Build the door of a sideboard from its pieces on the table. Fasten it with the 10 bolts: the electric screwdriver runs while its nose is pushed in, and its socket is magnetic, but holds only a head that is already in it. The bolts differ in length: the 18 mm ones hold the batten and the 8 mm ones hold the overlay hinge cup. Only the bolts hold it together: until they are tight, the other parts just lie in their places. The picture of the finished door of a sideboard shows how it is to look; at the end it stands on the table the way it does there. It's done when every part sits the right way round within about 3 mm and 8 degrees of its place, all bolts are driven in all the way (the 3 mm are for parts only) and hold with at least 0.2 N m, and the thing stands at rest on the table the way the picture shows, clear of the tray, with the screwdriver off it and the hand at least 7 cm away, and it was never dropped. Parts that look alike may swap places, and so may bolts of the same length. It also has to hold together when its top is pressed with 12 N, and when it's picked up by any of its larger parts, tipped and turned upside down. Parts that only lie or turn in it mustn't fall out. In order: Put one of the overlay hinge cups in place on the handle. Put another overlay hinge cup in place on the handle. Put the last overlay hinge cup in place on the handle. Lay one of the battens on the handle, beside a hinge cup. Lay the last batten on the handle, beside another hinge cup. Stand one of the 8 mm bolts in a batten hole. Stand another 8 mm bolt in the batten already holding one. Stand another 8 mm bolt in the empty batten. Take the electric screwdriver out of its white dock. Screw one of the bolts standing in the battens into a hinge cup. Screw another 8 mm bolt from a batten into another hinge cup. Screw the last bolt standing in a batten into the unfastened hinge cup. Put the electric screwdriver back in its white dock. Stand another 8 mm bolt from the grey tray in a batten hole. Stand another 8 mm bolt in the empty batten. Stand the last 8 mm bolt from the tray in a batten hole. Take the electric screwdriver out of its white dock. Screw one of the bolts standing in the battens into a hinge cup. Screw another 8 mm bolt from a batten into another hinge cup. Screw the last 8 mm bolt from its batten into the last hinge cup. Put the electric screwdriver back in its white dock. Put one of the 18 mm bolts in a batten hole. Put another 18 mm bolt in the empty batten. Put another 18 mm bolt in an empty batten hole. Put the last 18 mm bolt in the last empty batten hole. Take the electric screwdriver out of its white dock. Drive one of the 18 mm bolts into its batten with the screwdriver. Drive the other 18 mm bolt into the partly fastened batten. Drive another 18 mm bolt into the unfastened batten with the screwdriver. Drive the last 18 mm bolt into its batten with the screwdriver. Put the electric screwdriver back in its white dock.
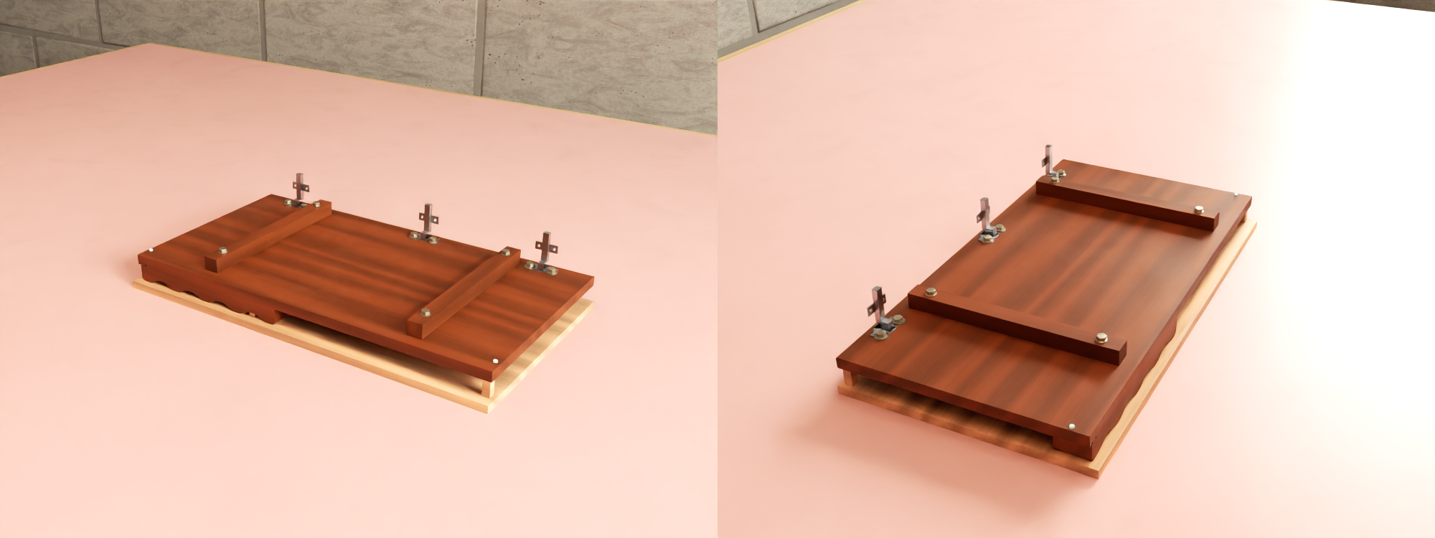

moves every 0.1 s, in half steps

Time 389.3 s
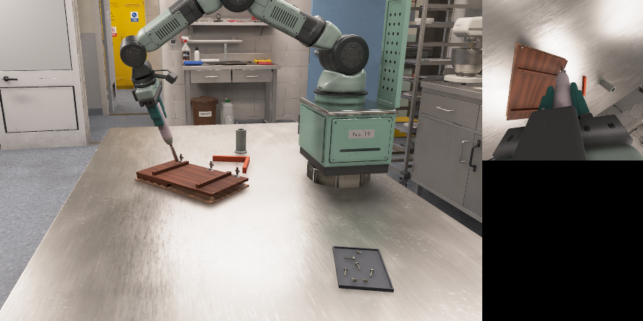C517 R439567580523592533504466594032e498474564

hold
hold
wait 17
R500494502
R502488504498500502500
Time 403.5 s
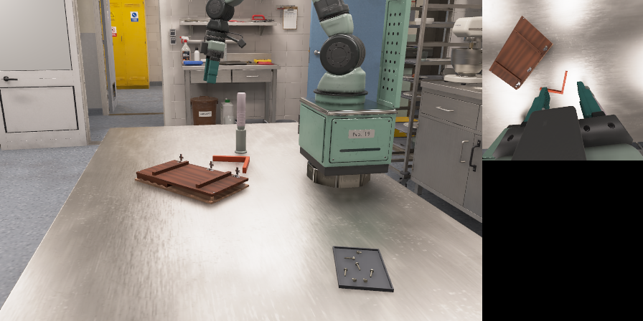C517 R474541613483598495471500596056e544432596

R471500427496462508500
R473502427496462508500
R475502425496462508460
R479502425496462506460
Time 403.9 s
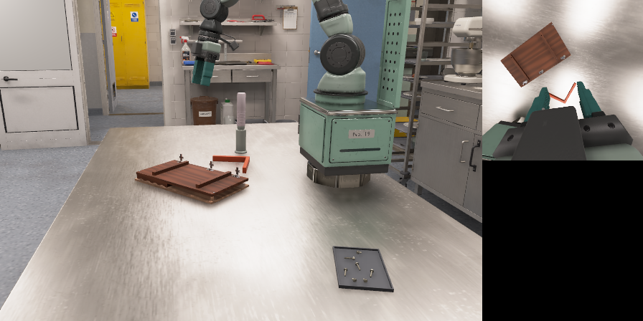C517 R468541598480597488446500584056e542432595

R483502423494462506460
R485504421494462506469
R485504419494462506500
R489504420494462506500
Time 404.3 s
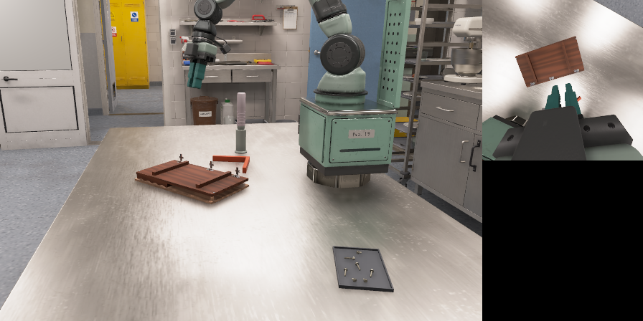C517 R465542581481596479425500567013e539434595

R493504418492460506500
R495504416492460506500
R499504418492462504500
R503504416492462502500
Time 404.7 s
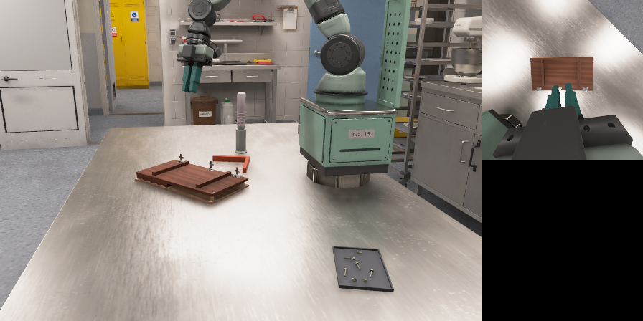C517 R464543564485594469410500543013e535436595

R507504418492462502500
R511506414492462504500
R513508416492462502500
R515508418492462502500
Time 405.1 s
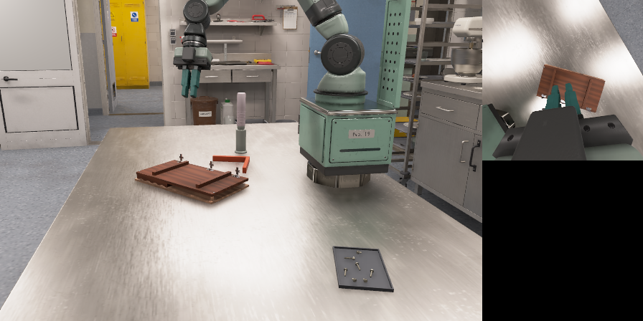C517 R465544547493592461402500517013e529439594

R519508419492460502500
R523508417492460500500
R525508417492462500500
R529510421490462500500
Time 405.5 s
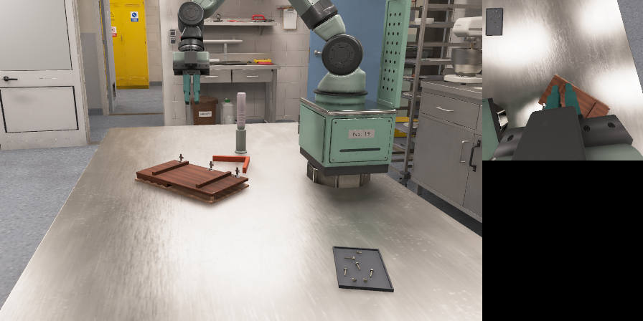C517 R470546530505590456401500490013e522444592

R533510421490462498500
R537510423492462498500
R539510421492462498500
R543512424492460498500
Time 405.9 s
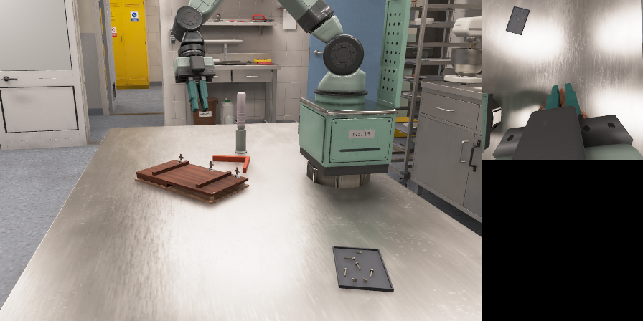C517 R477548514519587454407500463013e514450588

R545514428492462496500
R549516426492462496500
R551516428494462496500
R553516428494460496500
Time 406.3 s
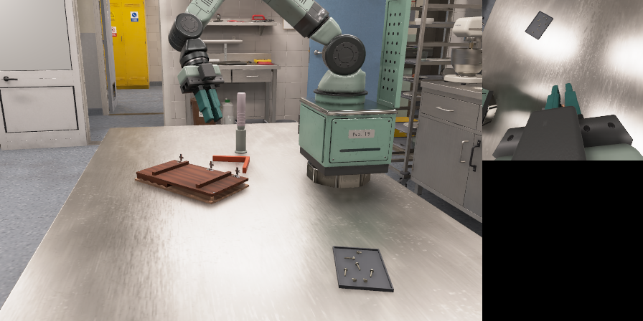C517 R487551499533584457421500439013e507457580

R557516432494462494500
R560518434494462494500
R560518438494462494500
R564520438494460494500
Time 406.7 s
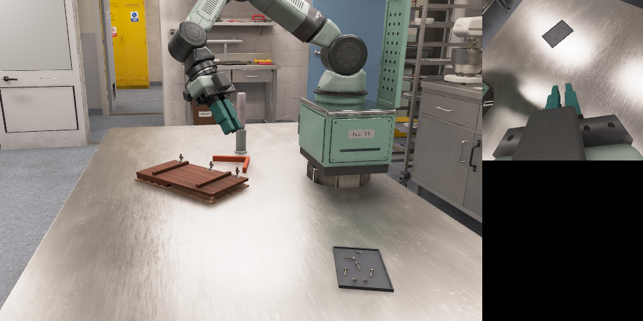C517 R499554485548580465441500420013e502465569

R566522442496462492500
R566522444496464492500
R572524445496462492500
R572526451496462494500
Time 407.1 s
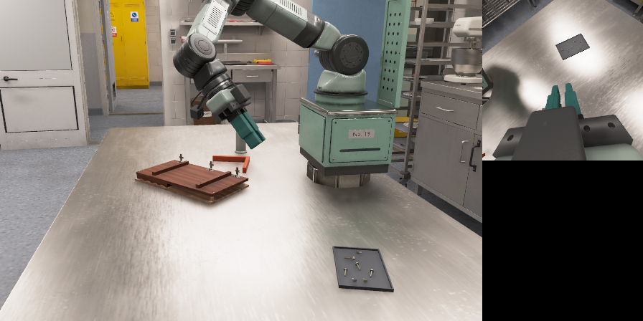C517 R513559474560577477465500407013e499475556

R574528453498460494500
R576532455498460492500
R580536457498462492500
R577538463498464492500
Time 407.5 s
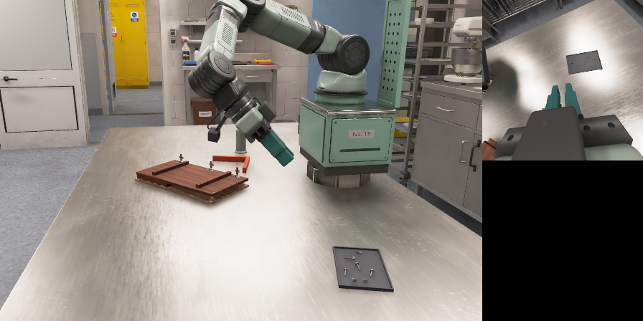C517 R528565464568573495492500400013e501486540

R579540465500462492500
R581546465500462492500
R585552467502462492500
R579558473502464492500
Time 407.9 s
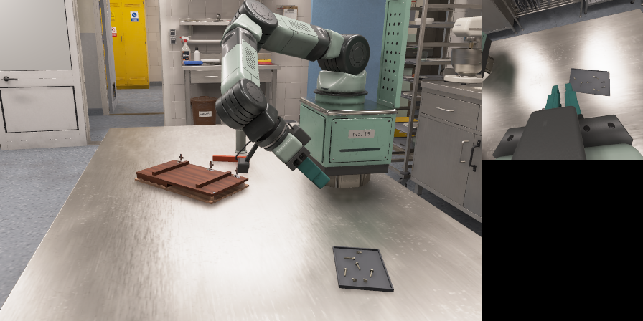C517 R545575457571569514519500402013e509499523

R577566477502464494500
R573576481500468494500
R561582486500474494500
R544584490502480496500
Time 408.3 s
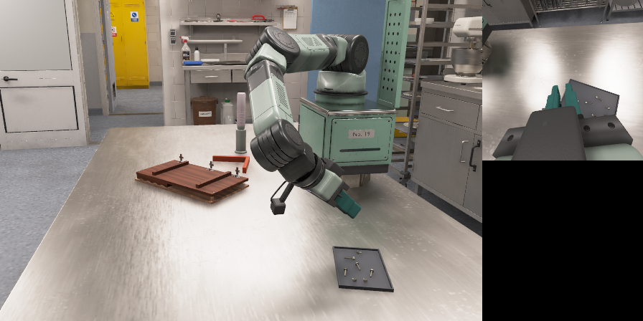C517 R559589453569565531541500409013e521515509

R530578493502486498500
R518566497
R506548498500498500500
R502530498
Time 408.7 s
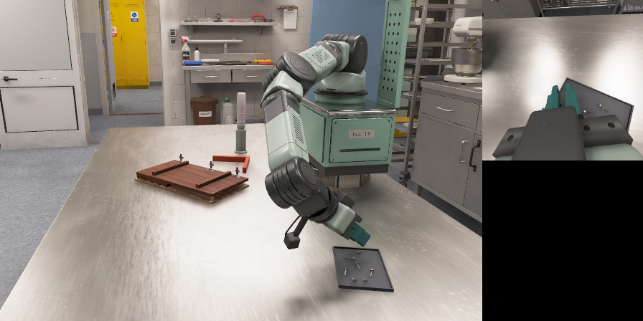C517 R564603452568564536547500412013e530528504

R500516498
hold
hold
hold
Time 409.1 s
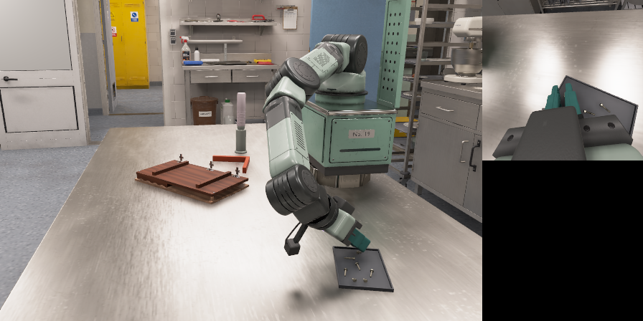C517 R564605452568564536547500412013e531530503

hold
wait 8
R500502500
R500506500
R500508500
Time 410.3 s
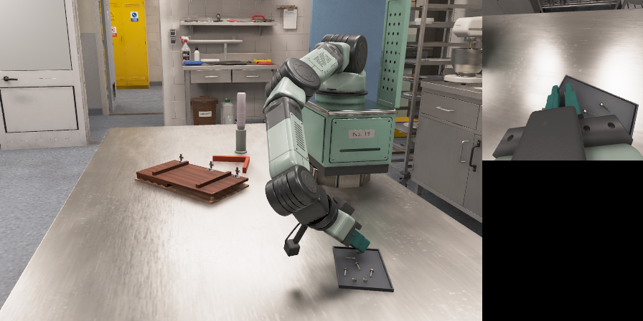C517 R564606452568564536547500412013e531531503

R500508500
R500506500
R500506500
R500504500
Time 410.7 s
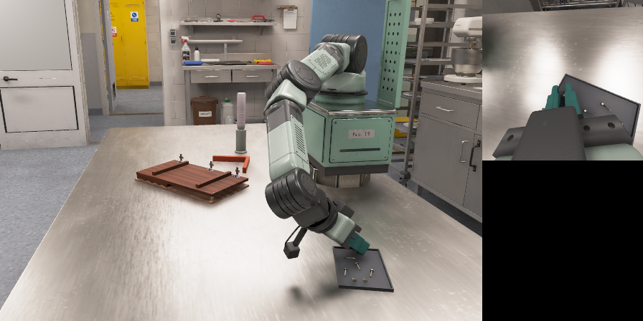C517 R564607452568564536547500412013e532532503

R502504500
R502504500
hold
R500504500
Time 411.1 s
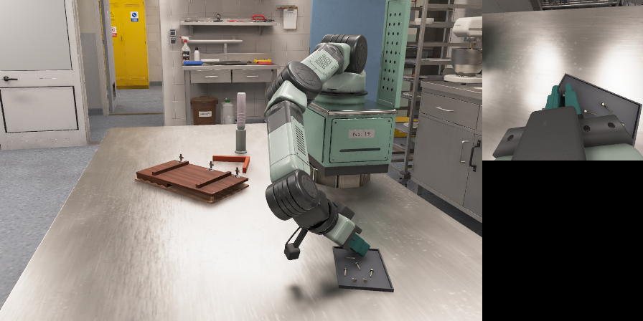C517 R564608452568564536547500412013e532532503

hold
R500500500
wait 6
R500500500500500500495
hold
hold
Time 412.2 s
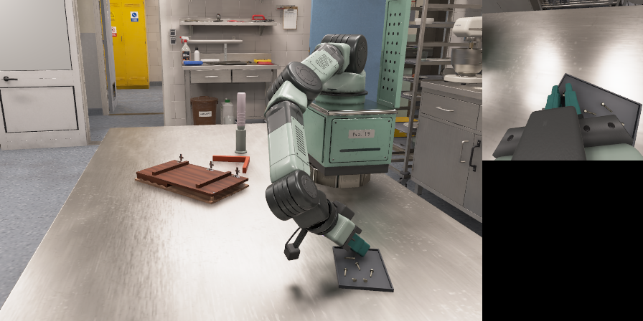C517 R564608452568564536547500412011e532533503

hold
R500500500498500500497
hold
R500500500500500500500
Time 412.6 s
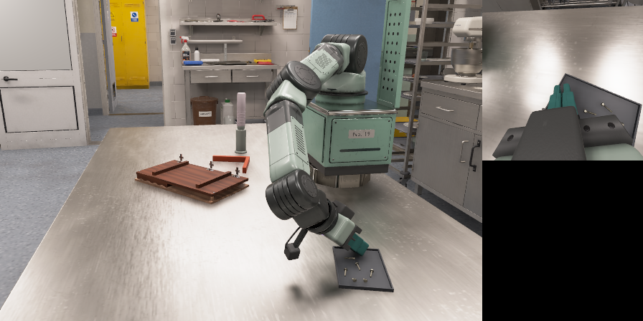C517 R564608452568565536547500412006e532532503

hold
hold
hold
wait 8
R500490500
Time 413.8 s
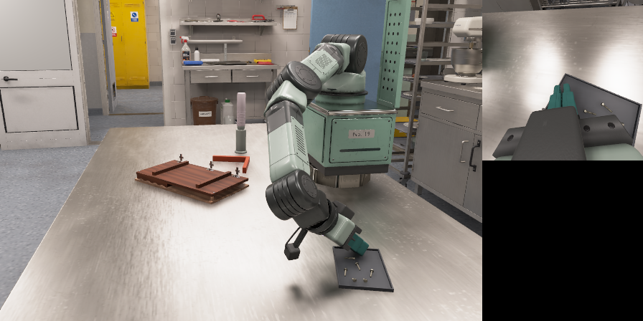C517 R564608452568564536547500412006e532532503

R500480500
R498474500
R498472500
R490470508498504504500
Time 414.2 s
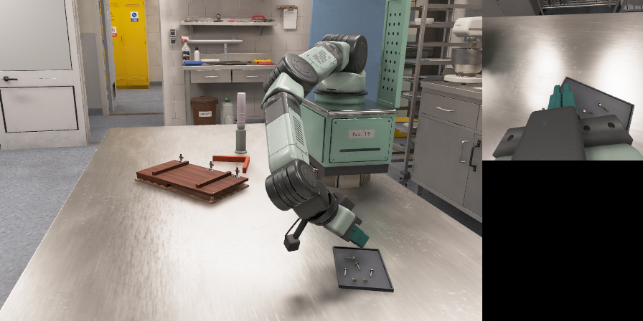C517 R564602452568565536547500412006e530528504

R479470517496508508500
R461472531493514516500
R448476542491518522500
R440482552489524524500
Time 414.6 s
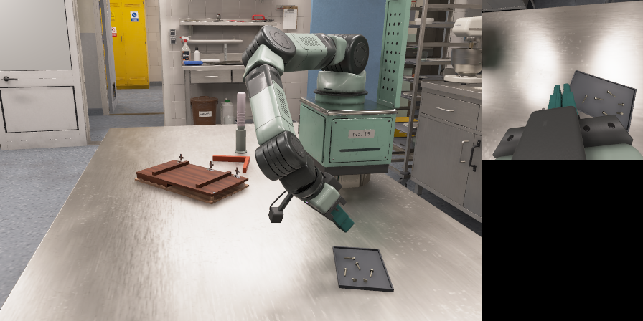C517 R555597459562574525537500407006e517513512

R436488556491526526500
R434492558493526528500
R434492558493524528500
R432494560493524528500
